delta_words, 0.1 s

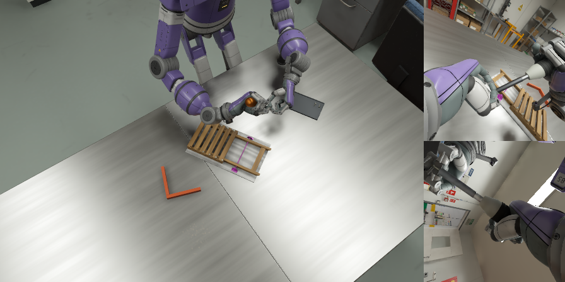R 173 865 549, 78 -19 -60, 42 -56 71, 0, tips 35 63 102, 20 36 70, 6 35 69, -9 32 64. L 193 994 641, -83 44 -34, -43 -13 89, 0, tips 18 -40 106, 20 -53 108, 7 -45 63, -10 -43 56. Base. Camera 1100, -3 89 45, 100 3 0

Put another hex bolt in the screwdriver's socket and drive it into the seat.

R away 1 tipaway 0t498503499i501509485m500510487r499512491 L left 1t501494497i501505497r500500500
